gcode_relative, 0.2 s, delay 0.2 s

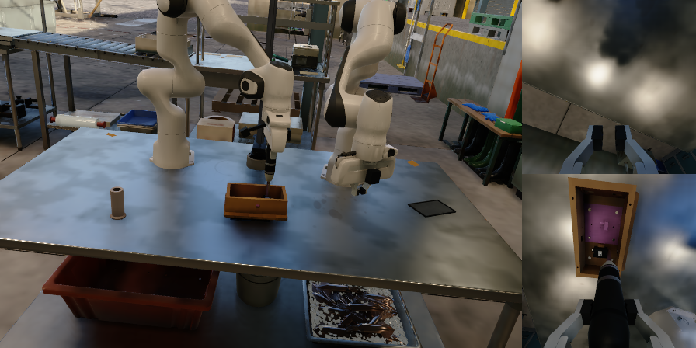R 386 53 974, 1 0 -100, -98 -19 -1, 34. L 559 317 950, 0 0 -100, -50 87 0, 14. Camera 1668 50 1460, -91 -2 -40, -6 99 9

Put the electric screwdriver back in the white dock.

T1 G91 G1 X0.0 Y0.0 Z0.0 A0.0 B0.0 C0.0 S24.4
